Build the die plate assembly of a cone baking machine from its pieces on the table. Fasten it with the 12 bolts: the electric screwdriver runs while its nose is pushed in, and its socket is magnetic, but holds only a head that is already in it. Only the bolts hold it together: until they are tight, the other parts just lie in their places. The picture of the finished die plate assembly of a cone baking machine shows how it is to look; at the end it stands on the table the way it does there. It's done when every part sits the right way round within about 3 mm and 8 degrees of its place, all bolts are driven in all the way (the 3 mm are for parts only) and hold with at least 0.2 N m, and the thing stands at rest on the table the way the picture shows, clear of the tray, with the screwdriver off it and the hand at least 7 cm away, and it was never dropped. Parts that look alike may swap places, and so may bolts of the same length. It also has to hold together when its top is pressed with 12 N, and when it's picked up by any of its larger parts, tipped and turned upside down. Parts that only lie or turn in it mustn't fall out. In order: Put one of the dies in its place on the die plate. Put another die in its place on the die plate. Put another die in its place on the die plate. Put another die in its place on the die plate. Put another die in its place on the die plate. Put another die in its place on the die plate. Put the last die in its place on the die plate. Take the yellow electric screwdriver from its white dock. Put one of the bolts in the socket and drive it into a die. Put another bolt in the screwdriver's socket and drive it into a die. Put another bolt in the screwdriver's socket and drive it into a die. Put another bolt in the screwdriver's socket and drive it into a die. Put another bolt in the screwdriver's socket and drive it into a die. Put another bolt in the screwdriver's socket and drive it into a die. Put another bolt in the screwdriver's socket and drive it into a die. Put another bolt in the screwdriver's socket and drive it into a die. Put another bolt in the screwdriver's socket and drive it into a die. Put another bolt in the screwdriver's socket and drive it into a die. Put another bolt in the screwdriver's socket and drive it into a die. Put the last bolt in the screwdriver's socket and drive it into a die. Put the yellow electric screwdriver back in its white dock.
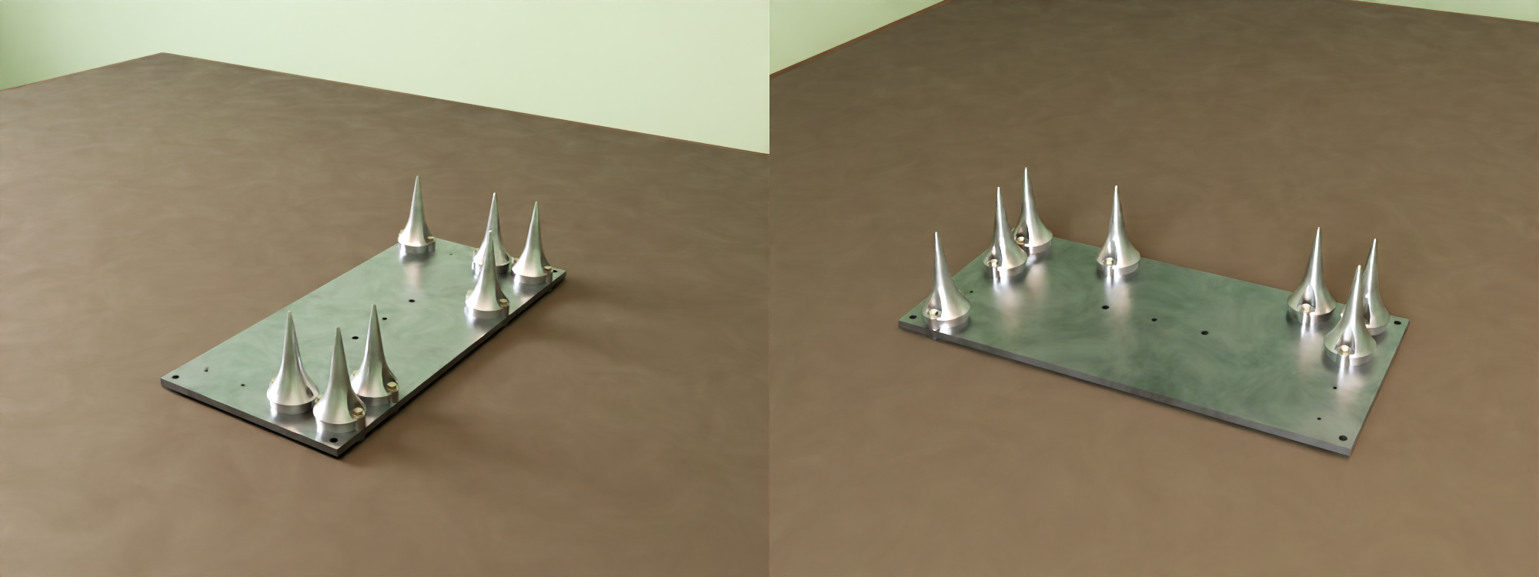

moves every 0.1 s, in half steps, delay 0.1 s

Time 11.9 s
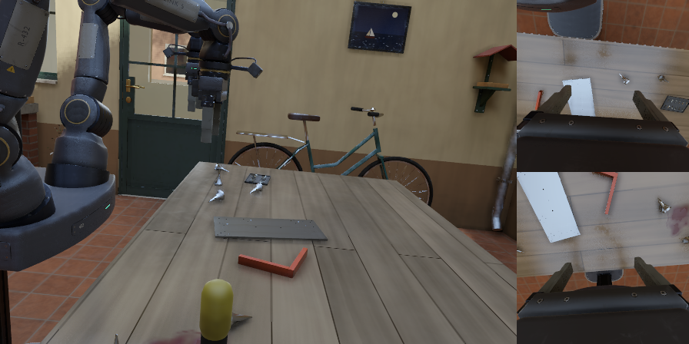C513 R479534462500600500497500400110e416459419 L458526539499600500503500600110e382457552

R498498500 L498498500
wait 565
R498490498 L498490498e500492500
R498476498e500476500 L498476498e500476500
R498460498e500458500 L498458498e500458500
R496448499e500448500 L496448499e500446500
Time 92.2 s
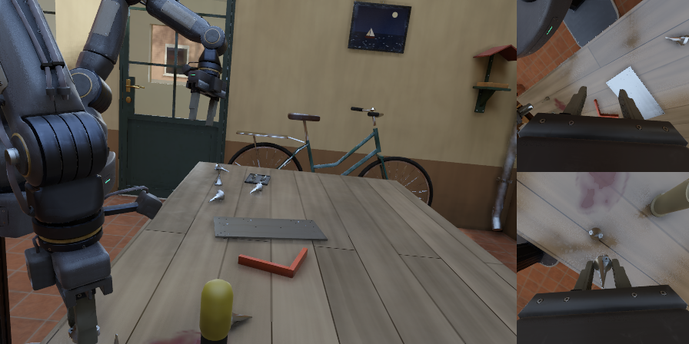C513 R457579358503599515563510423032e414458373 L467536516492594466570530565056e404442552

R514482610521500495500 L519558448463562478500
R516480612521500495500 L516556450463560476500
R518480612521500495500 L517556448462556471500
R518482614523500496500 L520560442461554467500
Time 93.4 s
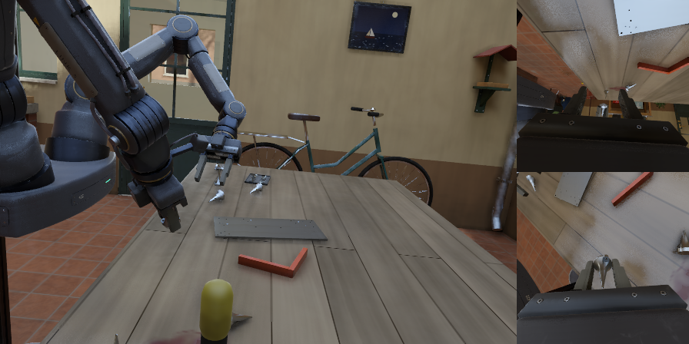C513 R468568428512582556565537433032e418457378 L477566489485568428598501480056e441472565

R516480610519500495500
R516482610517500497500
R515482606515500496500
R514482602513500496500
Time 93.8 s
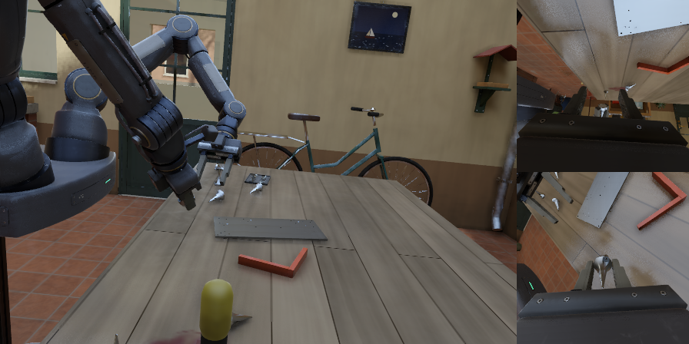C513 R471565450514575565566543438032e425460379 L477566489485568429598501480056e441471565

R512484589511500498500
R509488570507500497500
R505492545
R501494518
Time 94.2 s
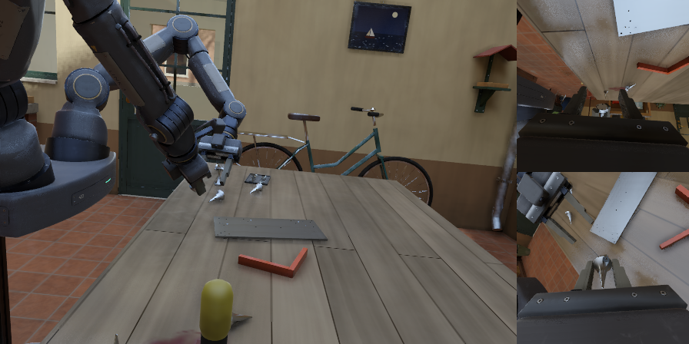C513 R473562466515571569566544440032e432463383 L477566490485568429598501480056e441471565

R499496504
hold
hold
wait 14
R504510511499506506500 L493494515502500500500
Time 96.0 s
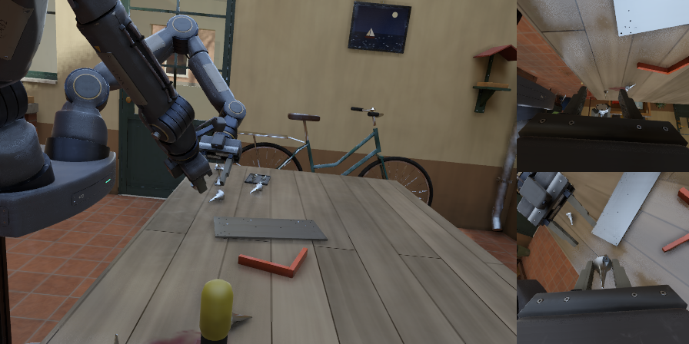C513 R473562466515571569566544440032e432463384 L477566490485568429598501480056e441471565

R510524524493516515500 L488488537504498501500
R517534535487528528500 L486482562512494504500
R520536538482538536500 L482478584517490505500
R520536536479546539500 L482478596525486508500
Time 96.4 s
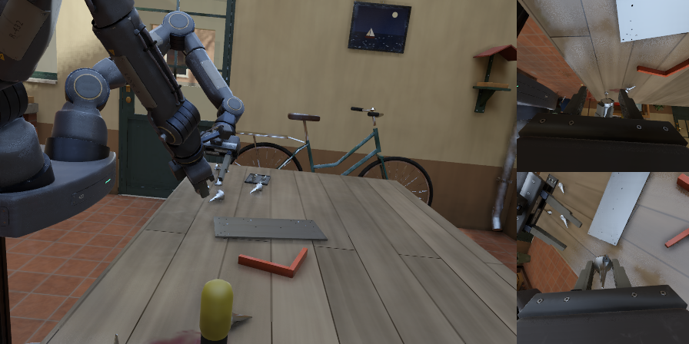C513 R476568471513577562550549429032e439461400 L475564499486572432598503483056e433465566

R519534534479550539500 L482480598529482509500
R519532530477556539500 L481478600535480510500
R518530527476556535500 L477480600535478508500
R518532527475556530500 L477480602537474508500
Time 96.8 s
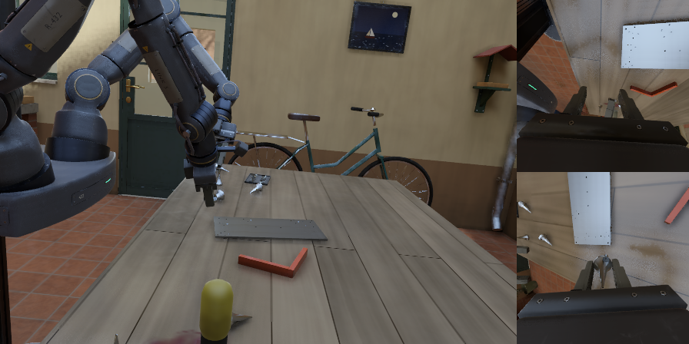C513 R481575478509589545506544411032e439458431 L472560520489584447599512498056e421454563

R518532527475558528500 L477480602539472507500
R516534527474560524500e471540649 L481478602540472505500
R516534529474560522500 L483478601538472502500
R517534531473560518500 L482476598534474502500
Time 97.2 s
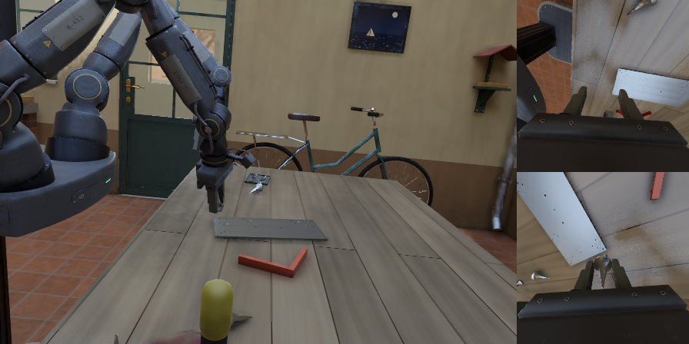C513 R485583484505597524461524411032e434465461 L468556541494595470597513521056e411447559

R519536530473560516500 L477474600535474500500
R516538529476554510500 L476472599531476499500
R514540527481544505500 L476474599527480498500
R509540520488530502500 L479478592521484497500
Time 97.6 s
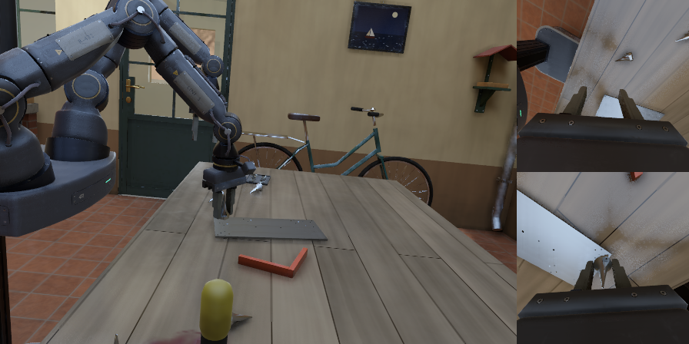C513 R489591490501600504427503431032e430481480 L463550562498600491591506541056e402444557

R502538511494514501500 L482482572514488498500
R500526502 L487486544508494499500
R498510500502502500500
R498500498 L498498502
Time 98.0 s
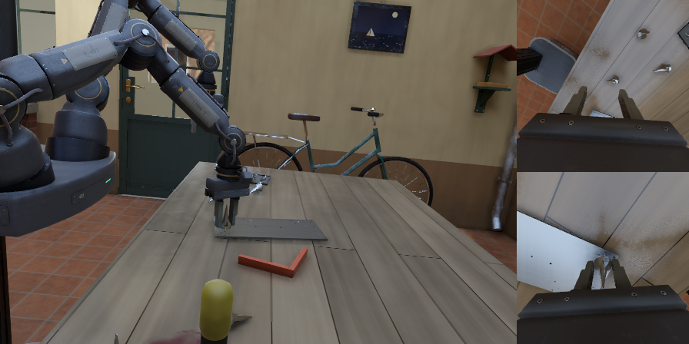C513 R490597493500600499421500439032e431487483 L460547576499600499588501547056e399443556

hold
hold
hold
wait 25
R498502498
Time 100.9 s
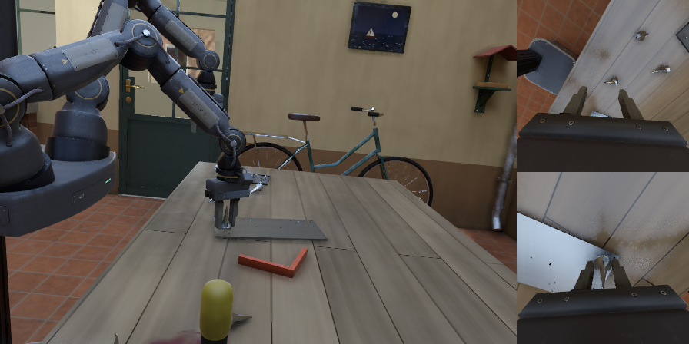C513 R490597493500600500421500439032e431487483 L460548576499600500588501547056e400443557

R499508496500498500500
R499510496
R498508498
R498506498
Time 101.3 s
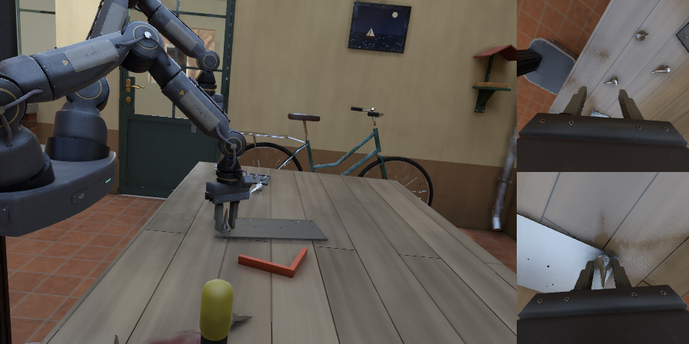C513 R490600492500600500421500438032e432488483 L460548576499600500588501547056e400443557

R498504498
R498502498
R498500498
R498500498
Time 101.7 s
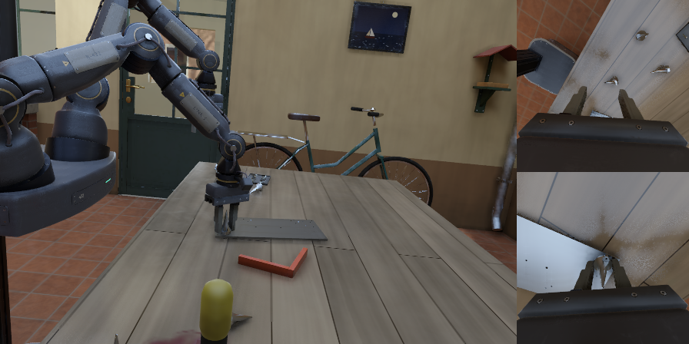C513 R490600492500600500421500438032e432489483 L460548576499600500588501547056e400443557

R498502498
hold
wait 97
R498500500500500500514
R498500500500500500507
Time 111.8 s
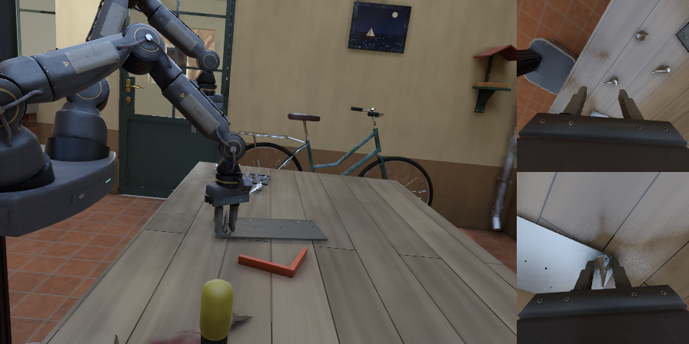C513 R490601492500600500421500438032e433489483 L460548576499600500588501547056e400443557

hold
hold
hold
hold
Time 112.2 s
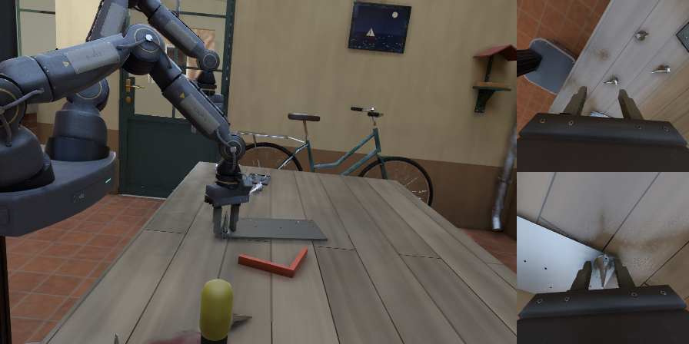C513 R490601492500600500421500438039e433489483 L460548576499600500588501547056e400443557

R500496498
R498482498
R498466498e485484504
R496446497
R497432495
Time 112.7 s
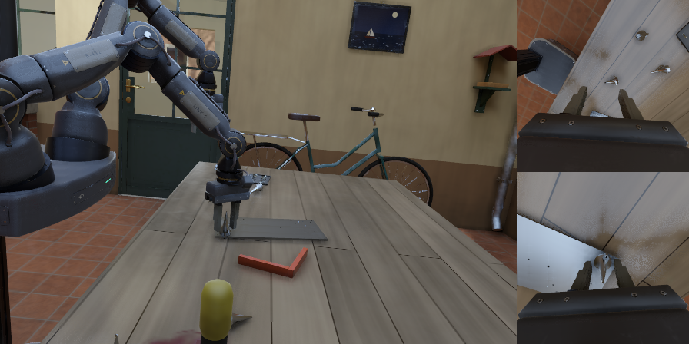C513 R490597492500600500421500438039e430486483 L460548576499600500588501547056e400443557

R498424498
R499426496498500500507
R493452479
R487480453
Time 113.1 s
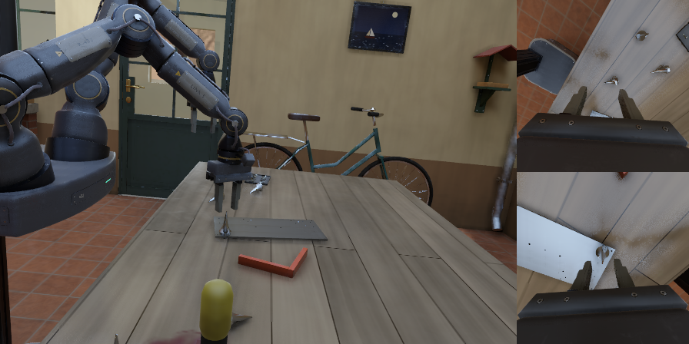C513 R490582492500600499421500438039e426477481 L460548576499600500588501547056e400443557

R484500426500498500500
R481502406
R479500395500498500500
R477498395500498500500e511466455
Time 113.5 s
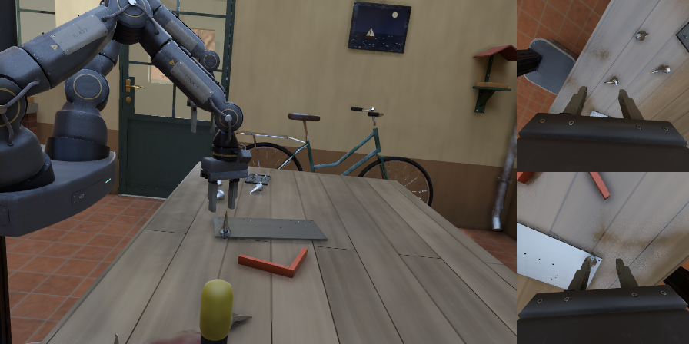C513 R486582476500600499422500438046e428470473 L460548576499600500588501547056e400443557

R475498391500496500500
R478498389500496500500
R478498389500496500500
R477498393
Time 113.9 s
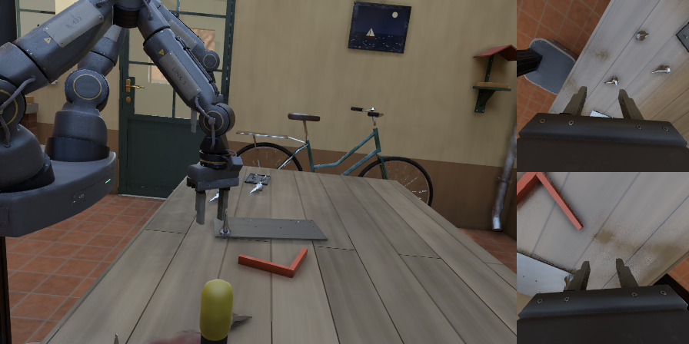C513 R482581453500600500423500436046e432463461 L460548576499600500588501547056e400443557

R475500395500496500500e520480442
R473502390498496500500
R475500395498496500500
R475496393500496500500
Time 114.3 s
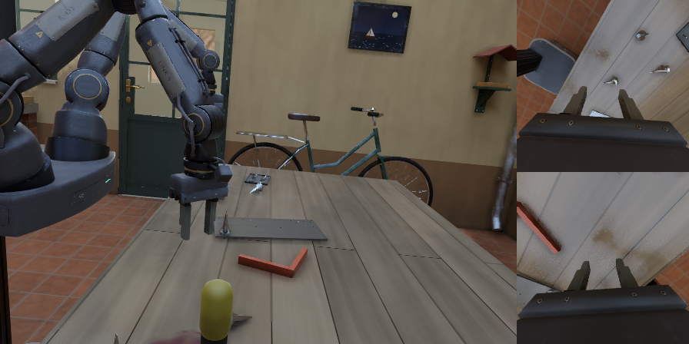C513 R477582432500600500425500434046e436459447 L460548576499600500588501547056e400443557

R475494395500496500500
R473496394500496500500
R474498398500496500500
R474498396500496500500
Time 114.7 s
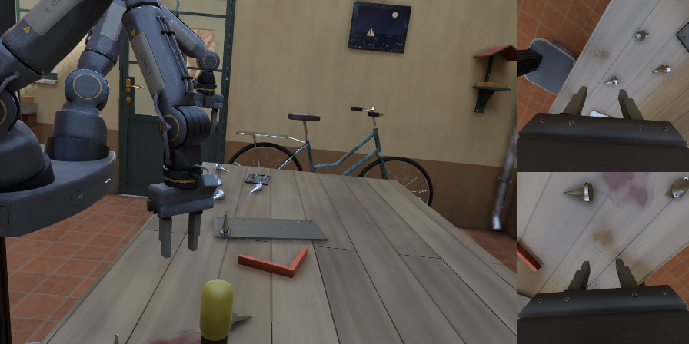C513 R472581410500600500427500431046e437456430 L460548576499600500588501547056e400443557

R478500399
R480502399498496500500
R479502395
R477500395e502510438
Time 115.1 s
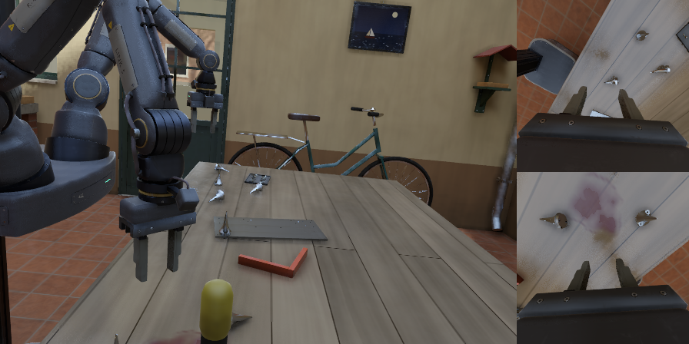C513 R468581389500600500429500429046e438456415 L460547575499600500588501547056e400443557

R474504396500498500500
R475508407
R481514428
R487516455
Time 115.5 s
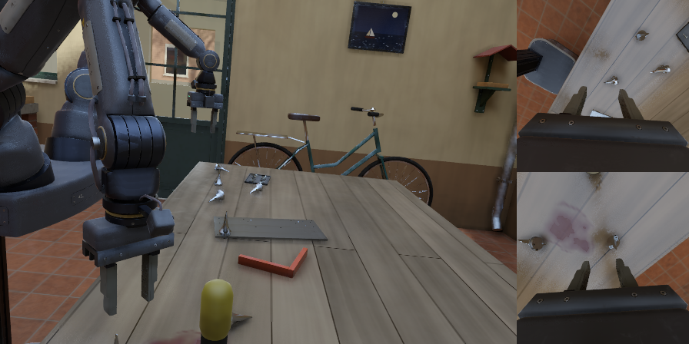C513 R463583368500600500430500429046e438459402 L460547575499600500588501547056e400443557

R493512479
hold
hold
hold
